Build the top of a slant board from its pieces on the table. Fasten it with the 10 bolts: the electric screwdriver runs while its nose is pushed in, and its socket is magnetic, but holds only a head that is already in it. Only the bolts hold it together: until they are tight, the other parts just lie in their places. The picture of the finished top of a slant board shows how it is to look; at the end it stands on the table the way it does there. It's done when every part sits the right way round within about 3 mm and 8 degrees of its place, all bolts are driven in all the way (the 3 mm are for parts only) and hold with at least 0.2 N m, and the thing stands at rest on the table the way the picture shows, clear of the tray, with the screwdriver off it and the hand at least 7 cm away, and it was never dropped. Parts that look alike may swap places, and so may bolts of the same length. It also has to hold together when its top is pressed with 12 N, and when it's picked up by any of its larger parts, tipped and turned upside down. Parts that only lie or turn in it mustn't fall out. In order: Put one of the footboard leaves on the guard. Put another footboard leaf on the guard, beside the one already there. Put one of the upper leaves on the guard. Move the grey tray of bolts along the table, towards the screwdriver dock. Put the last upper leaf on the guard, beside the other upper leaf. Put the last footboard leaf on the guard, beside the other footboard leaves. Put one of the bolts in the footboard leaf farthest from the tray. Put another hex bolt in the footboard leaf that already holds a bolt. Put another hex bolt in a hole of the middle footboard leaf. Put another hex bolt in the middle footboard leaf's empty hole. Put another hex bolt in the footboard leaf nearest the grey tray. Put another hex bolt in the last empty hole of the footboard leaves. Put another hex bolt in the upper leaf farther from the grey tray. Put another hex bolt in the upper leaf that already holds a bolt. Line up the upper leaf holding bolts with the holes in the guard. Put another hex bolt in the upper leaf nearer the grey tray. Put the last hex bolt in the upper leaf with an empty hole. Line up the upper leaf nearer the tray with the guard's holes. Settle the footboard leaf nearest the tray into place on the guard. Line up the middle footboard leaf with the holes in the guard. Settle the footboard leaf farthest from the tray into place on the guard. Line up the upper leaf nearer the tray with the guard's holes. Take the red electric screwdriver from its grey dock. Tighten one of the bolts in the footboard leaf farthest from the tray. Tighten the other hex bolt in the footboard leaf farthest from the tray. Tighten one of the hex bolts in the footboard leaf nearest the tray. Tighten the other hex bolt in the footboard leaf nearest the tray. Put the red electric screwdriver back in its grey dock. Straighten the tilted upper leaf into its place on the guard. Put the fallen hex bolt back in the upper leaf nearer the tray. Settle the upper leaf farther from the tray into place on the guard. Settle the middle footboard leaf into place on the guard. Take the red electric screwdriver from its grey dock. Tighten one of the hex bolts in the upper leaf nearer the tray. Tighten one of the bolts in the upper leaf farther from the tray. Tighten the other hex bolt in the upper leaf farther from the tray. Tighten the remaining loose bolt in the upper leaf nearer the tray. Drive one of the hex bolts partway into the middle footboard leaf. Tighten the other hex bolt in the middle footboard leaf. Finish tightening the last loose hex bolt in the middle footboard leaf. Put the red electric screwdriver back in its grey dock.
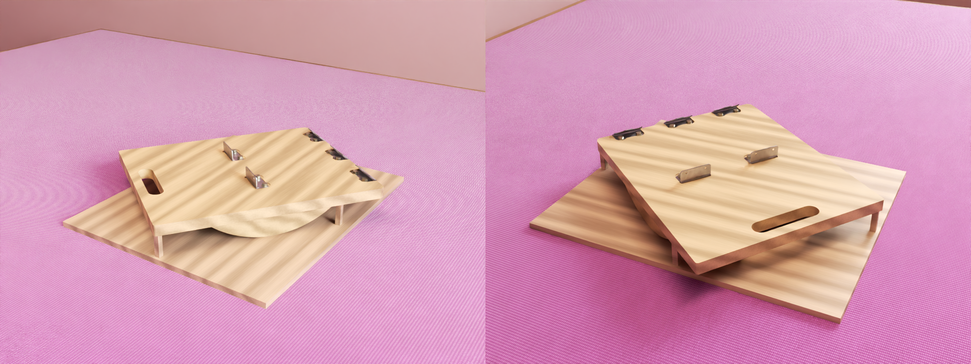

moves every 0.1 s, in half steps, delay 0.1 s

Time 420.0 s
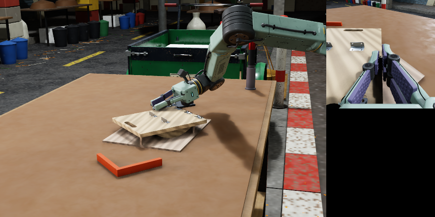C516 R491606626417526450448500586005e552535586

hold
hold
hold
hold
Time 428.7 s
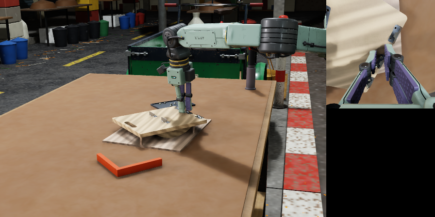C516 R513605616509599513554485583014e571538545

hold
R500498500
R499494499
R499490499
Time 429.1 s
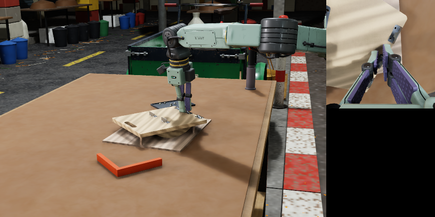C516 R513605616509599513554485583008e571538545

R500486500500500500522
R500484500
R500484500500500500540
R499486499500500500540
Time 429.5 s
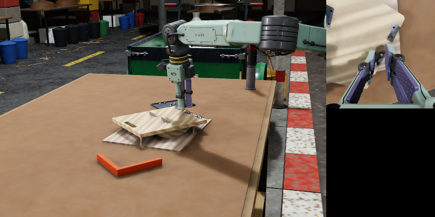C516 R513602616509599513554485583022e572537545

R500488500
R501492499
R501494499
hold
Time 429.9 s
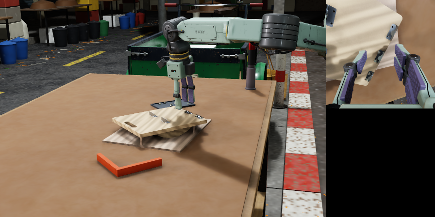C516 R513599616509599513554485583058e572536545

hold
hold
hold
hold
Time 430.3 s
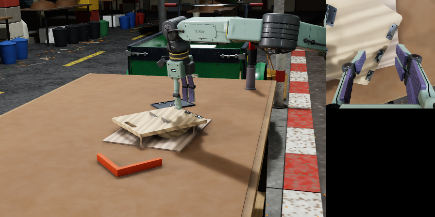C516 R513599616509599513554485583058e572535545

hold
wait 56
R499498501500500500464
R498488510500502500500
R494478523499506501500
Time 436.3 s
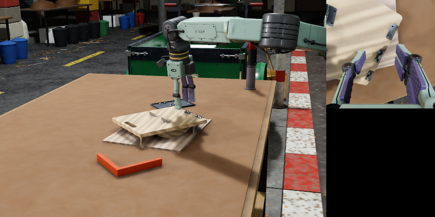C516 R513599616509599513554485583056e572535545

R485480551497512503500
R475492577496518504500
R469500592494522506500
R466500591494522506500
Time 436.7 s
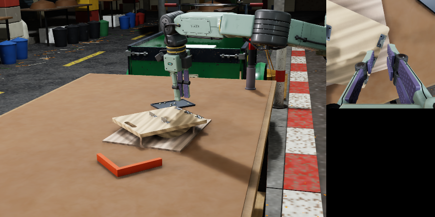C516 R510596626508599510560487579021e566534553

R468498590494522506500
R471500590494522506500
R472502594496524507500
R472502592496524507500
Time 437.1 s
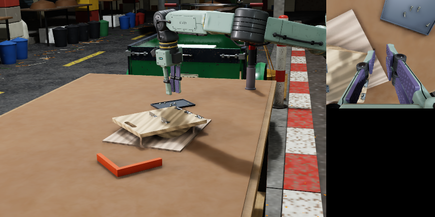C516 R503596645506600505573492568022e556534572

R471500593496522507500
R469502589497522508500
R472518577498520507500
R477538562497516506500
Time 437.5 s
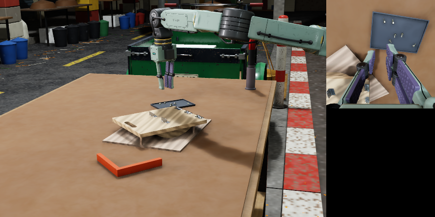C516 R497596665502600501583498555022e551535593

R483556537499508504500
R491564517500504503500
R496558501
R499544501
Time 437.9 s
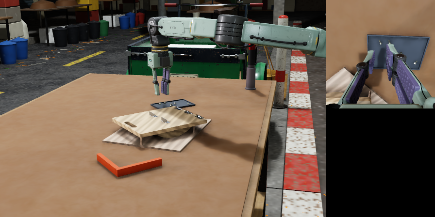C516 R493606674500600499587500548022e549541603

R499524501
hold
hold
R501500499
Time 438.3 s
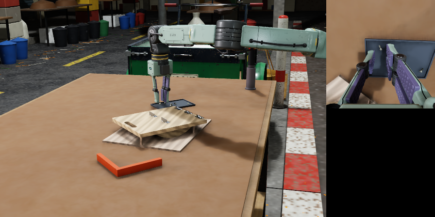C516 R493612674500600499588500548022e549544604

hold
R500500500
hold
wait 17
R500506500500498500490
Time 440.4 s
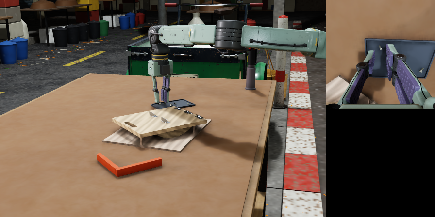C516 R493612674500600500588500548022e549544603

R500514503500496500500
R500518503500496500500
R500514500
R501508499
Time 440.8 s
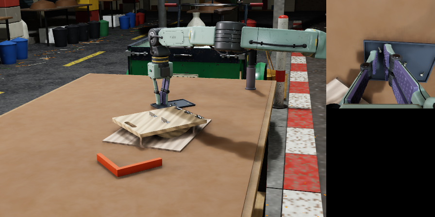C516 R493615674500600500586500550012e549545604

R500504500
hold
R500502500500498500495
hold
R500500500500500500500
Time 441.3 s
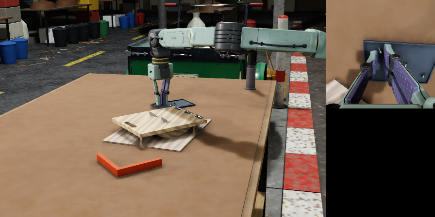C516 R493615674500600500586500551011e549546604

hold
hold
R500500500500500500497
hold
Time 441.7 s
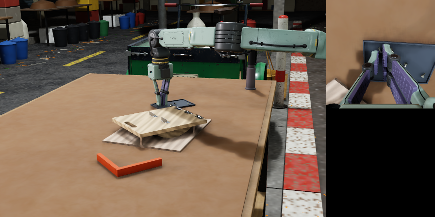C516 R493615674500600500586500551006e549546603

hold
hold
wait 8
R500482497
R502460493
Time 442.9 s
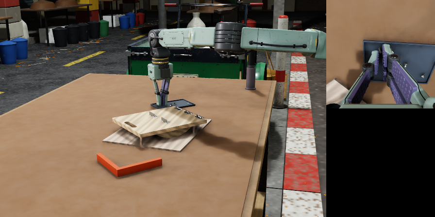C516 R493615674500600500586500551006e549546603

R500436483500492500500
R499424470500482500500
R496438453500464500500
R497470436500446500500
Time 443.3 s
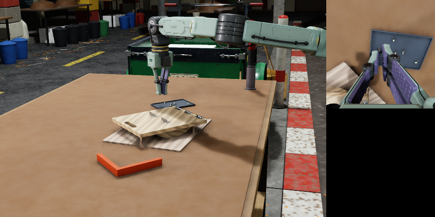C516 R493602670499600500581501558006e550539600

R494492431500436500500
R495496435501434499500
R497498436500432497500
R497502433499434499500
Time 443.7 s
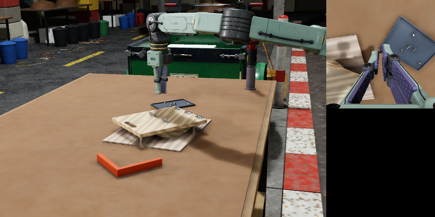C516 R492599656499600500547500588006e552535588

R497502431499432499500
R498498432500432500500
R495496432500432500500
R492498435500434500500
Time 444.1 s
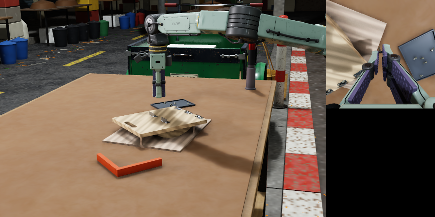C516 R492599641500600500499500600006e555533578

R492500435499434499500
R495502438499438499500
R498512455500454500500
R499524476500474500500
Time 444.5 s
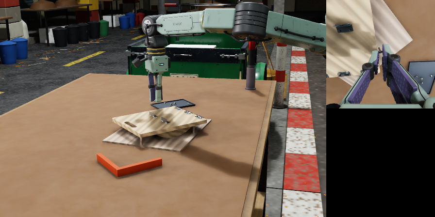C516 R490599628500600499455500589006e558531570

R500522492
R500508497500498500500
hold
hold
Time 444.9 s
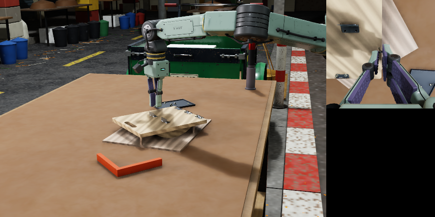C516 R490603626500600500448500585006e559532568

hold
hold
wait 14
R499502499500506500500
R499504499500514500500
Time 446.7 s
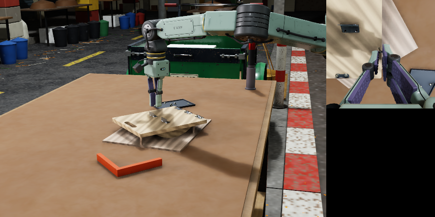C516 R490603626500600500449500586006e559532568

R500504500500520500500
R501504499500522500500
R500504497500522500500
R500504497500522500500
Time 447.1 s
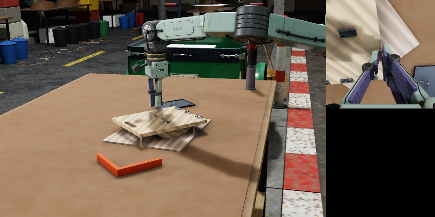C516 R490603626500600500461500592006e559532568

R499504499500522500500
R500504497500522500500
R499504499500522500500
R500504500500522500500
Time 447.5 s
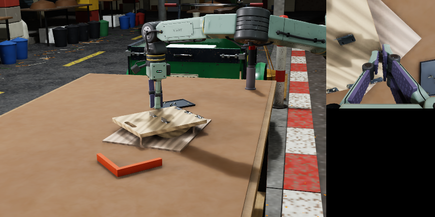C516 R490604625500600500477500597006e558533567

R500506500500516500500
R501508499500510500500
hold
R500502500500502500513
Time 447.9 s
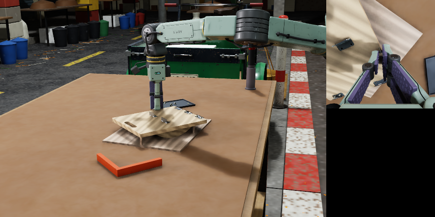C516 R490606625500600500487500599006e558535567

R500500500500500500500
hold
hold
hold
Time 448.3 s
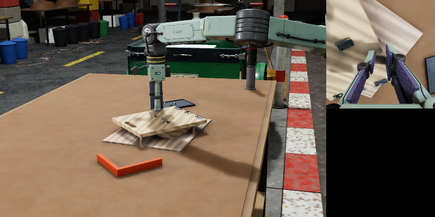C516 R490606625500600500487500599019e558535567

R499502501500494503500
R496502501498486507500
R494500500497480508500
R493500498497478508500
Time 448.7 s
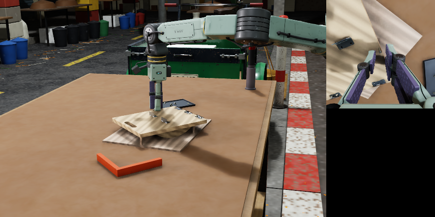C516 R490605625497600499481500598019e559534566

R492500497498478510500
R493498498498478510500
R494496497497478508500
R496496499497480508500
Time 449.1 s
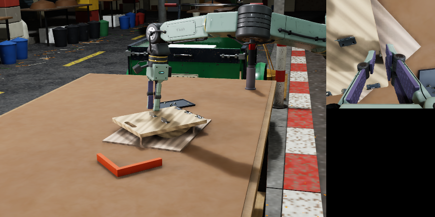C516 R488605625491600496465500594019e559532566

R494496497497480508500
R494498497496480507500
R496498499493484513500
R499496501488488522500
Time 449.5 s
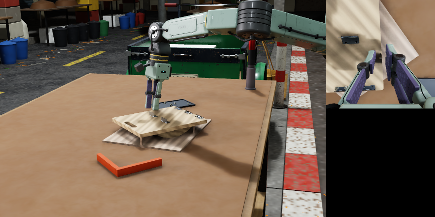C516 R487605624486599492452500588019e560529567

R504498501477494539500e508476500
R510500502464498555500e501498499
R511502506458500566500e491504517
R510504507458500572500e480506542
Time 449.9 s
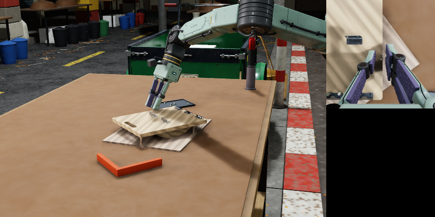C516 R488604625456586473448501586019e561526567

R508506509457500573500e468518565
R507510507457500570500
R506510506464500558500
R504508504474500542500
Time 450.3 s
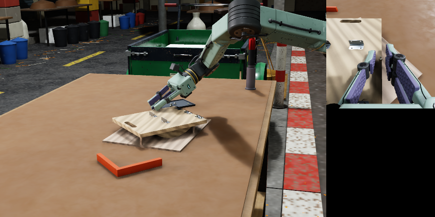C516 R490606626423542453448500586019e555529579

R503504500486500522500
R503502500493500510500
hold
hold
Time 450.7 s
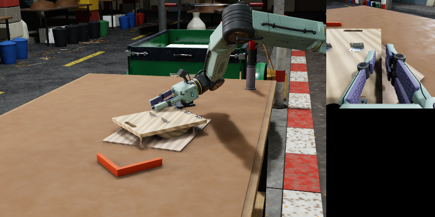C516 R491606626417526450448500586019e552534587

hold
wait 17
R500500503
hold
hold
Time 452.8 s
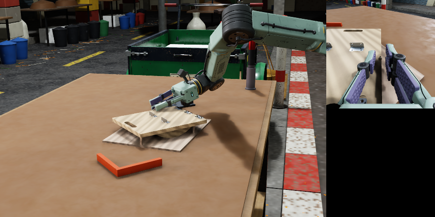C516 R491606627417526450448500586019e552534587

hold
hold
hold
hold
hold
hold
hold
hold
hold
hold
hold
hold
hold
hold
hold
hold
hold
hold
hold
hold
R499500499
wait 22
R501500499
R503500500
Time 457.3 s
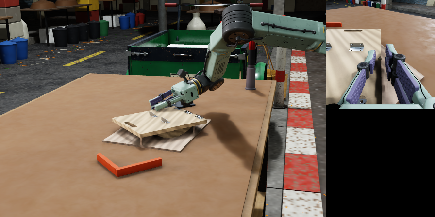C516 R490606627417526450448500586019e552534587

R503502500
hold
hold
hold
